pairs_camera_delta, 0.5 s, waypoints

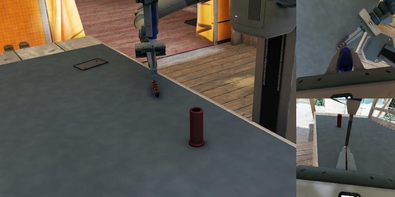R 23 -112 1411, 10 71 -70, -99 10 -5, 2. L 15 -252 1331, 6 91 42, 51 -39 77, 33. Base. Camera 573, -6 -90 -42

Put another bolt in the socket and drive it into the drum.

R: position x=+0 y=-1 z=+0 rotation rx=-0.3 ry=-0.1 rz=+0.3 grip=-1 | L: position x=-1 y=+1 z=+1 rotation rx=+0.8 ry=+9.5 rz=+4.2 grip=-10 | base forward=+0 left=+0 turn_left=+0.0
